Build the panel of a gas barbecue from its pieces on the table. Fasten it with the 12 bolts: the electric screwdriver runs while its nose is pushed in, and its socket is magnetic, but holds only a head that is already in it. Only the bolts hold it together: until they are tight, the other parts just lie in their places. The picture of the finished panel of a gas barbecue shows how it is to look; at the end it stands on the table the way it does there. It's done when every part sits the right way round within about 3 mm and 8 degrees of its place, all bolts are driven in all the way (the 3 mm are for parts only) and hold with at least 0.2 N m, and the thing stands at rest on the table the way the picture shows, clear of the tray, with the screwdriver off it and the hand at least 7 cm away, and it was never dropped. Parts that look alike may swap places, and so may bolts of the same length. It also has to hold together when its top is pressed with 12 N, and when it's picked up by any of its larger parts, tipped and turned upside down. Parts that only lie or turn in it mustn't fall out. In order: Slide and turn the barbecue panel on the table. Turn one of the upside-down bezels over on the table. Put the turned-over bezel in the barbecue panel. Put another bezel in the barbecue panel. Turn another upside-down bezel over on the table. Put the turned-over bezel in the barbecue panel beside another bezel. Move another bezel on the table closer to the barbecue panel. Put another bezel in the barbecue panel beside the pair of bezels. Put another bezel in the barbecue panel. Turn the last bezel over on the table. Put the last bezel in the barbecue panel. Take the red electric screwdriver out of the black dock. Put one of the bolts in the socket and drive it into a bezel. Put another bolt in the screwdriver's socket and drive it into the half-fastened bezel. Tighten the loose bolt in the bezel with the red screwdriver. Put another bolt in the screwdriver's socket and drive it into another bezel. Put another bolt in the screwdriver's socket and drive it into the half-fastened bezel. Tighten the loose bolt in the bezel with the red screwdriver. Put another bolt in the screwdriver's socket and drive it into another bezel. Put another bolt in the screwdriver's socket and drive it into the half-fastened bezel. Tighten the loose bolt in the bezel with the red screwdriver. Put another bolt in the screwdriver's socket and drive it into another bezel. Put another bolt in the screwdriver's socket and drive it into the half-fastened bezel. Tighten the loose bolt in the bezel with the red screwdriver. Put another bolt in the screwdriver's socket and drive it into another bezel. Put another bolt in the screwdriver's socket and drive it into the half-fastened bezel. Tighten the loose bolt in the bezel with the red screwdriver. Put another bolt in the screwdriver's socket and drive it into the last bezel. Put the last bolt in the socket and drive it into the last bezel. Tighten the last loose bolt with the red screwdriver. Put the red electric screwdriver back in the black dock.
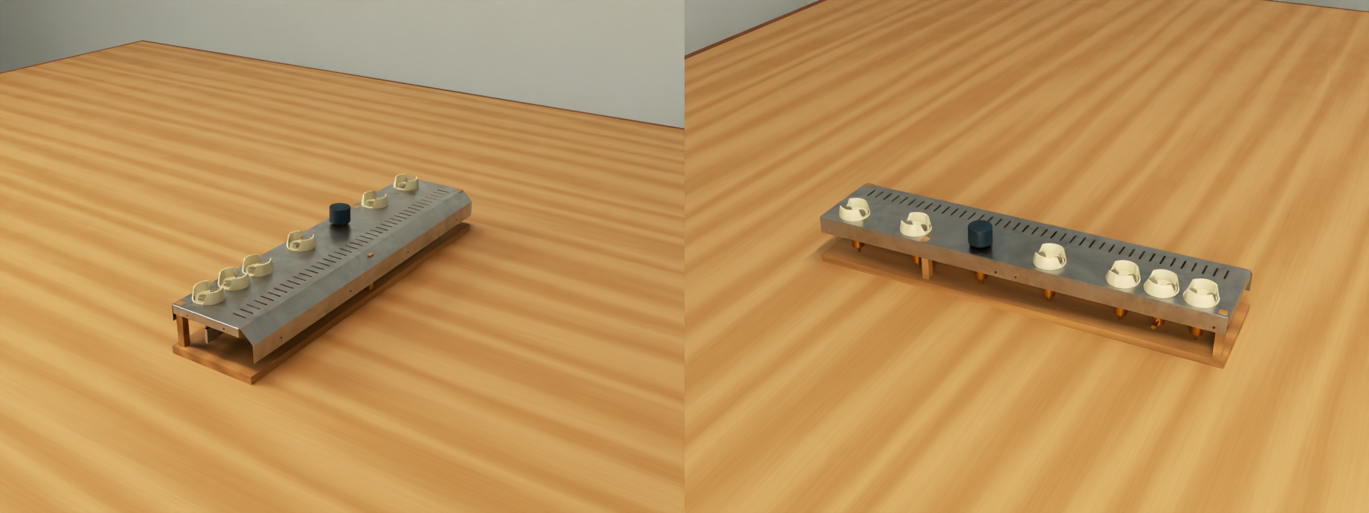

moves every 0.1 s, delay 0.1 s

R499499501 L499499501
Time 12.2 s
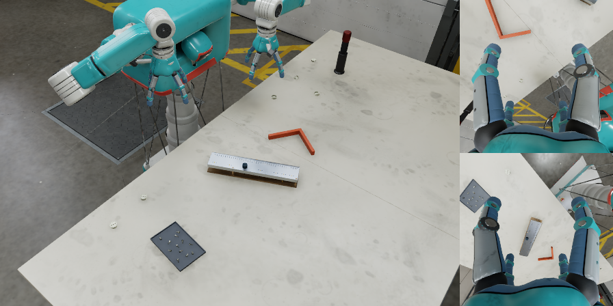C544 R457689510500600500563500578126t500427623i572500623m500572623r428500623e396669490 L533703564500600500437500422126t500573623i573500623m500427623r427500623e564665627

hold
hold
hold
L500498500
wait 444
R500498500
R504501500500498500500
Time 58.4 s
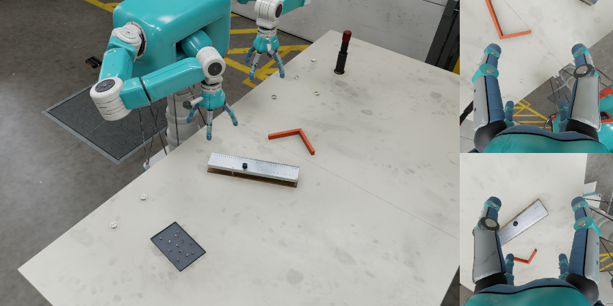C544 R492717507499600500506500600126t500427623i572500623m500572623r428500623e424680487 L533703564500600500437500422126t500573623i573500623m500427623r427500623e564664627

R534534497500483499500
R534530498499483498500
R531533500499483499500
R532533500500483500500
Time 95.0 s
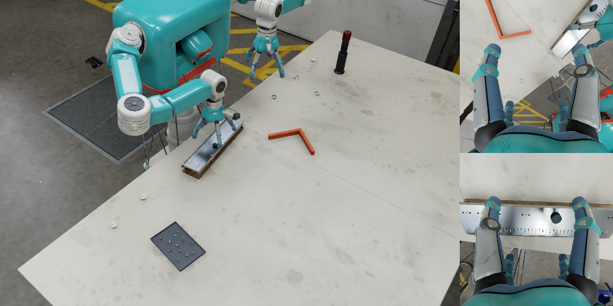C544 R490753536500600500404500471126t500427624i574500623m500573623r426500623e435695490 L533703564500600500437500422126t500573623i573500623m500427623r427500623e564664627

Ri516500489r488500493
Ri512500491r489500492
Ri504500496r491500493
Ri503500497
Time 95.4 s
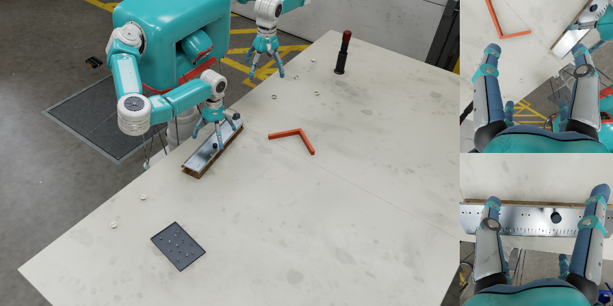C544 R490753536500600500404500471126t500427624i592500612m500573623r409500613e435695490 L533703564500600500437500422126t500573623i573500623m500427623r427500623e564664627

Ri502500498
Ri502500498
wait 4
Rt500502500m500498500
R497497497t500504501i499500501m500494502r501500500
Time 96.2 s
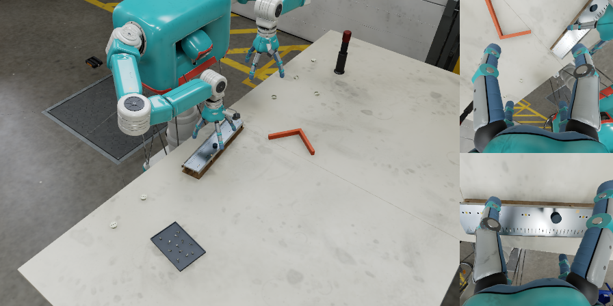C544 R490753536500600500404500471126t500427624i596500608m500573623r404500609e435695490 L533703564500600500437500422126t500573623i573500623m500427623r427500623e564664627

R493496493t500509502i497500503m500487504r503500502
R485494486500499500500t500513503i495500504m500480505r505500504
R479493479500497500500t500513502i495500504m500480503r505500504
R474493472500497500500t500509501i495500504m500485501r505500504
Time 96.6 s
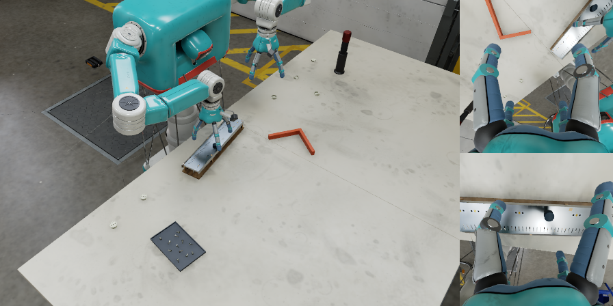C544 R487752533500600500404500471111t500436626i594500611m500561627r407500611e430694489 L533703564500600500437500422126t500573623i573500623m500427623r427500623e564664627

R469494468500497500500t500506500i495500504m500490500r505500504
R466495467500497500500t500506499i494500504m500493498r506500504
R465498467500496500500t500506498i494500504m500493497r506500504
R466498466500496500500t500508498i494500504m500492497r506500504
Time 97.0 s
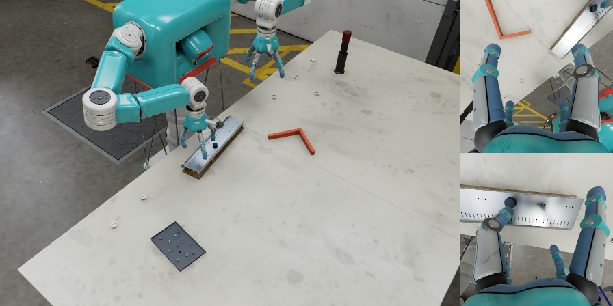C544 R474751519500600500406500466084t500447627i588500615m500545628r413500615e410687487 L533703564500600500437500422126t500573623i573500623m500427623r427500623e564664627

R467496466500497500500t500519495i494500503m500479492r506500503
R467496466500497500500t500521495i494500503r506500503
R467497466500496501500t500520495i494500503m500482493r506500503
R467499465499496500500t500500501i505500497m500507502r495500497
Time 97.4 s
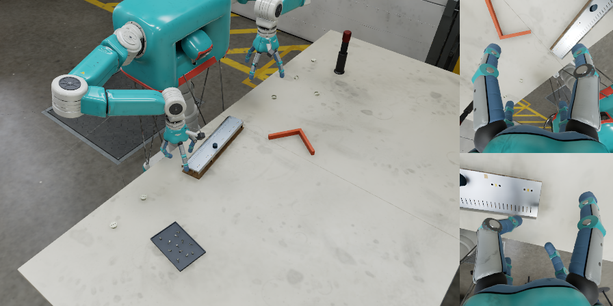C544 R459750504500600501408500461046t500466622i580500620m500526621r420500620e390678491 L533703564500600500437500422126t500573623i573500623m500427623r427500623e564664627

R467500465500497500500t500497502i517500488m500509504r482500488
R466501465500497500500i514500491r487500492
R466502465500496500500t500500501i512500491m500501502r489500491
R466504466500496500500t500501500i505500496m500497500r495500496
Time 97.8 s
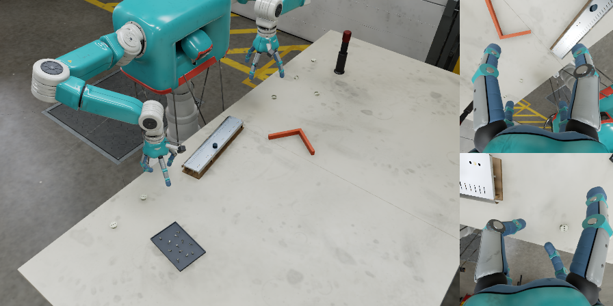C544 R445751489500600501410500456047t500469622i591500613m500530622r409500613e378670497 L533703564500600500437500422126t500573623i573500623m500427623r427500623e564664627

R465505466499497500500t500506498i500500501m500489497r499500500
R466505466499497500500t500512497i496500504m500483494r505500504
R467505466500496500500t500513496i495500504m500483493r505500504
R467506465500496501500t500510497i495500504m500487495r505500504
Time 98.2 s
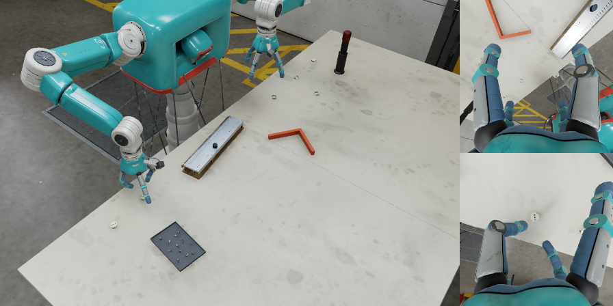C544 R430753473500600500412500452032t500475621i594500611m500521620r407500611e373665502 L533703564500600500437500422126t500573623i573500623m500427623r427500623e564664627

R468508465500497500500t500495503i501500499m500510505r496500497
R471508469500497500500i506500495r494500495
R474507474499497500500
R481505481499498500500
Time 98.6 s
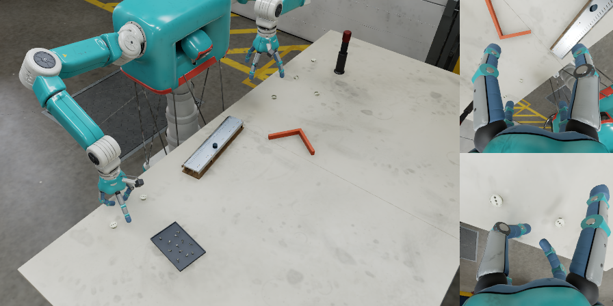C544 R417757458500600501415501447029t500477622i592500612m500519621r406500611e372666502 L533703564500600500437500422126t500573623i573500623m500427623r427500623e564664627

R488503489
R495500495500499500500r498500498
hold
R500498500
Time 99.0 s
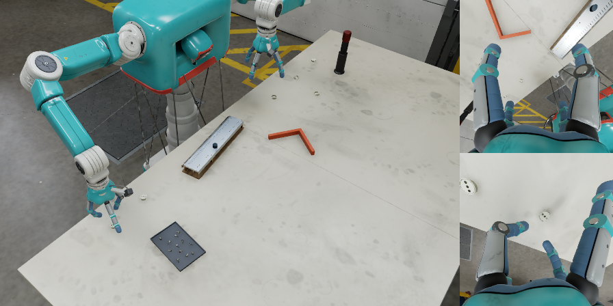C544 R411759452500600500416500446036t500475623i596500609m500525623r405500610e373668501 L533703564500600500437500422126t500573623i573500623m500427623r427500623e564664627

hold
hold
hold
hold
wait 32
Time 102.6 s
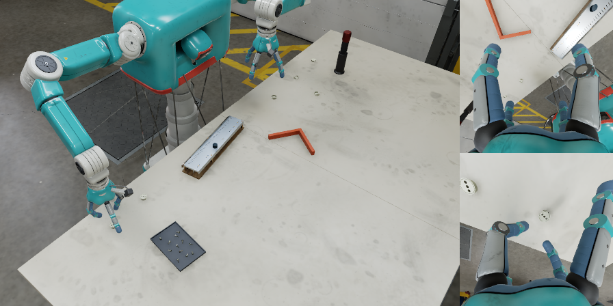C544 R411759452500600500416500445037t500475623i596500609m500525623r405500610e373668501 L533703564500600500437500422126t500573623i573500623m500427623r427500623e564664627

hold
hold
hold
hold
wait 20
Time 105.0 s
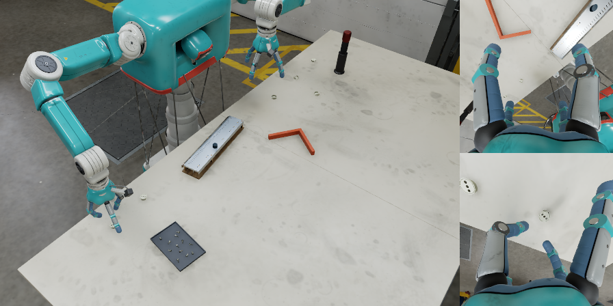C544 R411759452500600500416500445037t500475623i596500609m500525623r405500610e373668501 L533703564500600500437500422126t500573623i573500623m500427623r427500623e564664627

hold
hold
hold
hold
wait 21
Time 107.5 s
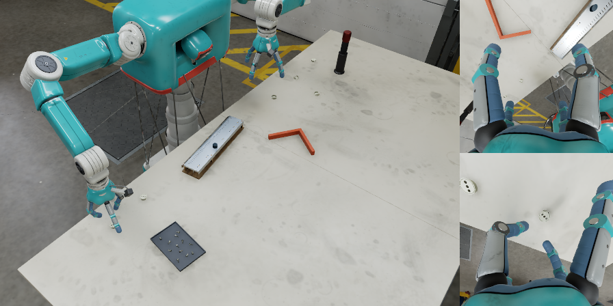C544 R411759452500600500416500445037t500475623i596500609m500525623r405500610e373668501 L533703564500600500437500422126t500573623i573500623m500427623r427500623e564664627

hold
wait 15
R501501498500500499500
R503505495501500498500
R505511491503500496500e509511492
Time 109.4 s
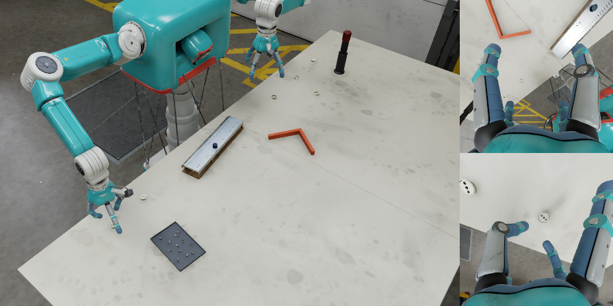C544 R411760451501600501416501445037t500475623i596500609m500525623r405500610e373669501 L533703564500600500437500422126t500573623i573500623m500427623r427500623e564664627

R506515489503500495500
R505514491502500496500
R501513496
R500509499
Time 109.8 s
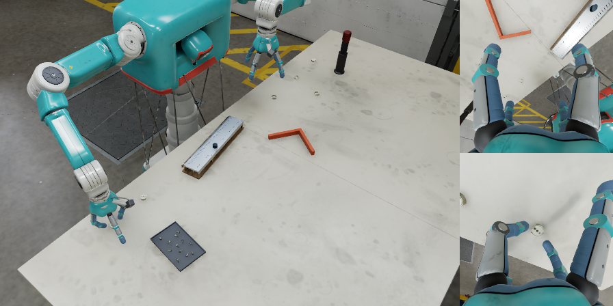C544 R414767448507600505417508446037t500475623i596500609m500525623r405500610e377674497 L533703564500600500437500422126t500573623i573500623m500427623r427500623e564665627

R499506500
R499502500
hold
Rt500502500m500499500
Rt500505500m500496500
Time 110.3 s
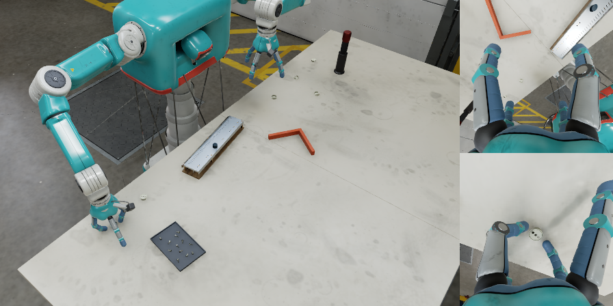C544 R414769447507600505417508446036t500475623i596500609m500524623r405500610e378677496 L533703564500600500437500422126t500573623i573500623m500427623r427500623e564665627

hold
Rt500505500
Rt500505500m500496500
Rm500496500
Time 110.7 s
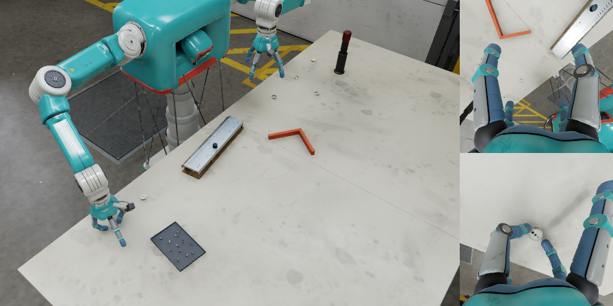C544 R414769447507600504416508446027t500481623i596500609m500521623r405500610e378677496 L533703564500600500437500422126t500573623i573500623m500427623r427500623e564665627

Rt500501500m500498500
Rt500504498i498500501m500495498r500500499
Rt500505498i496500504m500494498r502500502
Ri495500504r503500503
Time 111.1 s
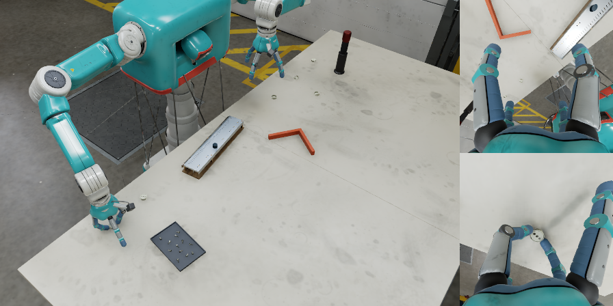C544 R414770447507600505417508446020t500484622i595500610m500518622r406500611e378677496 L533703564500600500437500422126t500573623i573500623m500427623r427500623e564665627

Ri495500504r503500502
Ri495500504m500497499r503500502
Rt500502500i495500504r503500502
Ri495500503r504500503
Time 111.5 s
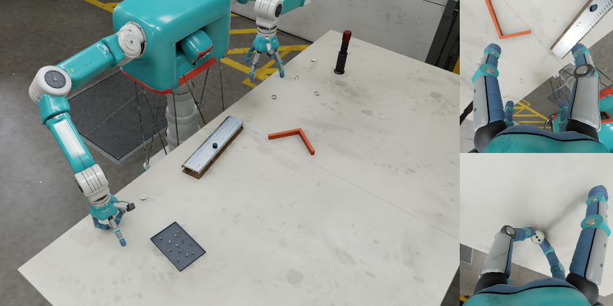C544 R414770447507600505417508446012t500488621i589500614m500513621r411500614e378677496 L533703564500600500437500422126t500573623i573500623m500427623r427500623e564665627

Ri497500502m500498500r505500503
hold
Rt500502499i497500501
Ri498500501m500498499r502500501
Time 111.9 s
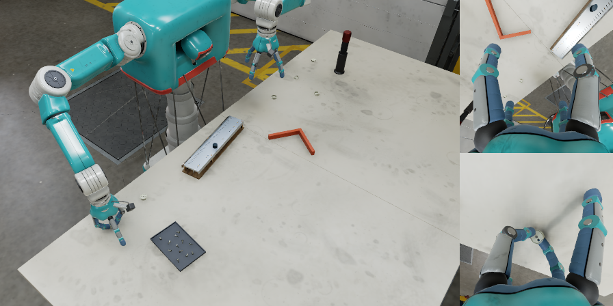C544 R414769447507600505417508446010t500488622i586500617m500512621r416500617e378677496 L533703564500600500437500422126t500573623i573500623m500427623r427500623e564665627

Ri498500501m500498499
hold
hold
hold
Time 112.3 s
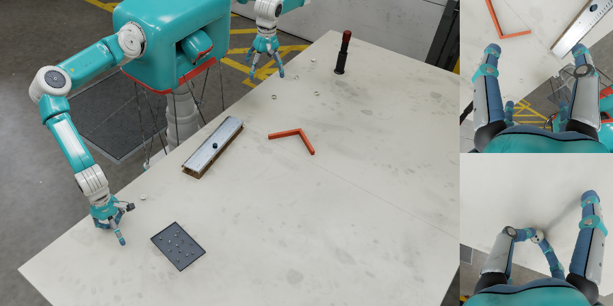C544 R414769447507600505417508446008t500489621i583500618m500511621r417500618e378677496 L533703564500600500437500422126t500573623i573500623m500427623r427500623e564665627

R500499501500500501500t500502499m500497499
R500498501497500505500i501500499r499500499
R501497501495500508500i502500499r498500499
R500497501494500508500t500502499
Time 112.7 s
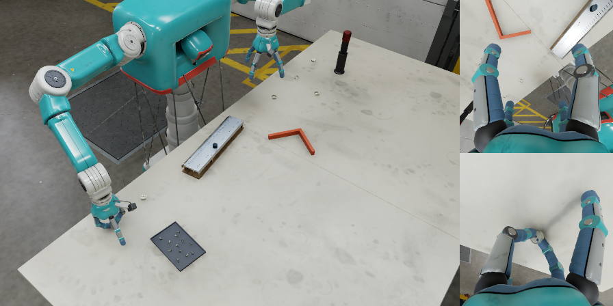C544 R414769447502600502416503445005t500491621i583500618m500509620r417500618e378676496 L533703564500600500437500422126t500573623i573500623m500427623r427500623e564665627

R500497501495500508500t500502500m500498499
R500497501495500508500t500503499i499500501m500497498r501500501
R501497501495500507500t500503499i498500501m500495498r502500501
R501497501496500505500t500504498i497500502m500494497r504500502
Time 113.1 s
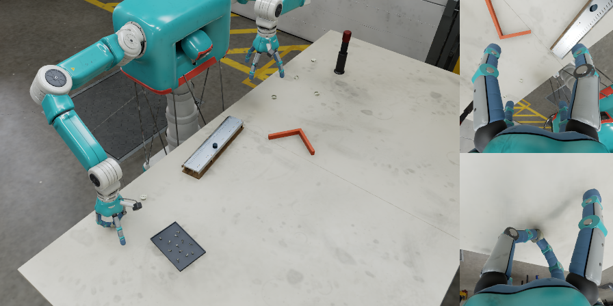C544 R414769447490599494417488446001t500493620i585500617m500507619r415500617e379676496 L533703564500600500437500422126t500573623i573500623m500427623r427500623e564665627

R500498501497500504500t500504498i497500502m500494497r504500502
Rt500505498i496500502m500494497r504500502
Rr504500502
Rt500505498i497500501r504500502
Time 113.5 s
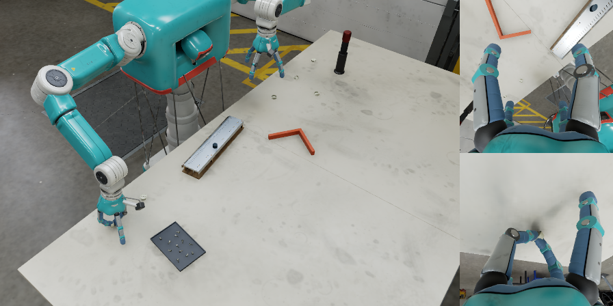C544 R414769447485598490418482446000t500495620i581500620m500504618r420500619e379676496 L533703564500600500437500422126t500573623i573500623m500427623r427500623e564665627

Rt500506497i496500502m500495498r504500502
hold
Rm500494497
Rm500493496
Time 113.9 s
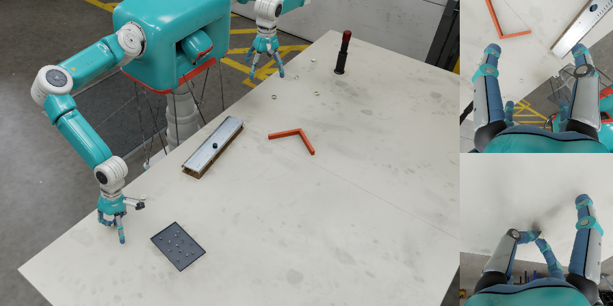C544 R414769447485598490418482446000t500496620i577500621m500504619r424500621e379676496 L533703564500600500437500422126t500573623i573500623m500427623r427500623e564665627

R500499501i499500500
R501499501
R502500502t500506497
R502501502
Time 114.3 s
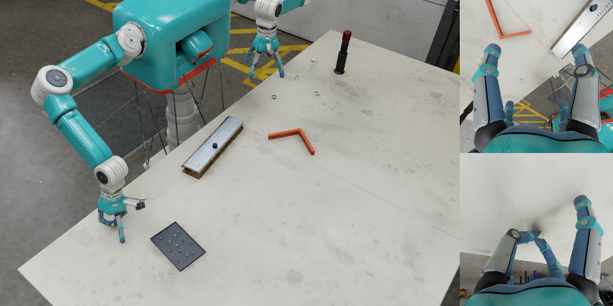C544 R414769448485598490417482446000t500496620i575500622m500504618r424500622e379676496 L533703564500600500437500422126t500573623i573500623m500427623r427500623e564665627

R503500503501499499500
R504500503502499497500t500505496m500494497
R504500503503500495500t500502499m500498499
R504499504504500494500t500499500m500500499
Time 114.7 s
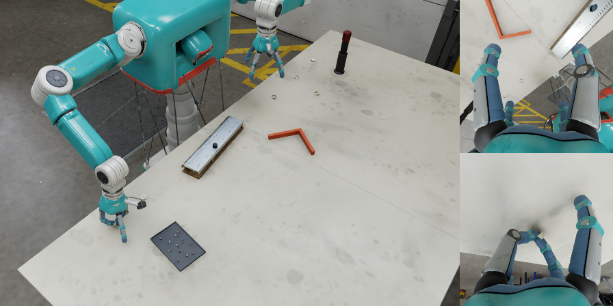C544 R416769448488599492417485446000t500495621i575500622m500505619r424500622e379676496 L533703564500600500437500422126t500573623i573500623m500427623r427500623e564665627

R503498503505500494500t500498500m500501500
R502498503504500494500t500500499m500499500
R502497502503500494500t500499499m500501500
R502497501503500495500t500492500i504500498m500507501r496500498
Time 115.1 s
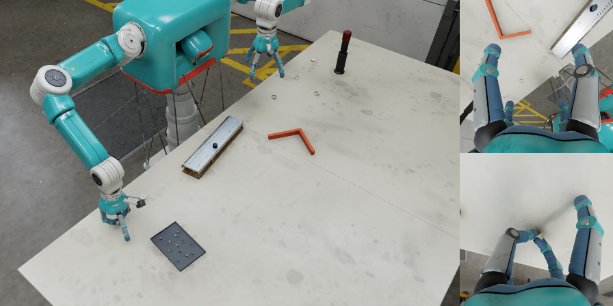C544 R417769450497600498417496445000t500493621i575500622m500506619r424500622e379676496 L533703564500600500437500422126t500573623i573500623m500427623r427500623e564665627

R502498500t500486502i510500495m500515503r489500494
R502499501t500489502i512500494m500513503r486500492
R502499502i514500491m500508503r487500491
R503499503t500498501i511500492r490500493
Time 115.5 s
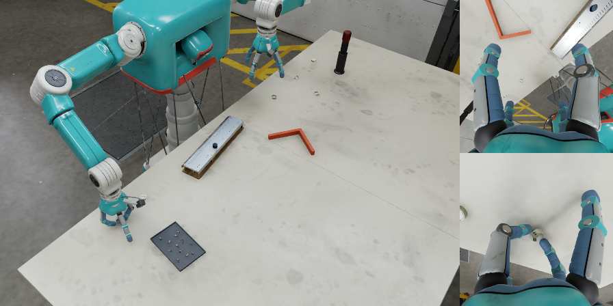C544 R418769450500600500417500445024t500481622i586500617m500518621r413500616e378676496 L533703564500600500437500422126t500573623i573500623m500427623r427500623e564665627

R504499503i508500494m500502501r493500495
R504499503i505500496
R504499503r498500498
R503500503
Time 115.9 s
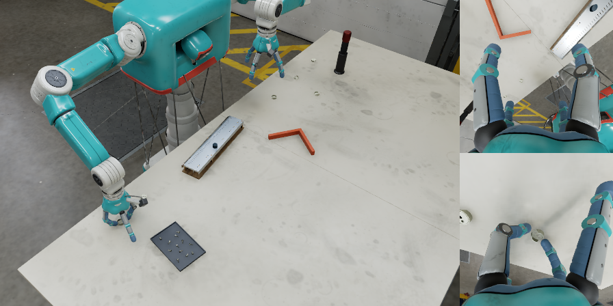C544 R420769451500600500416500445027t500480623i596500609m500520623r404500609e379676496 L533703564500600500437500422126t500573623i573500623m500427623r427500623e564665627

R502499503i501500499
Rt500499500r498500498
R499497500i502500498
R498496499t500497500m500503500
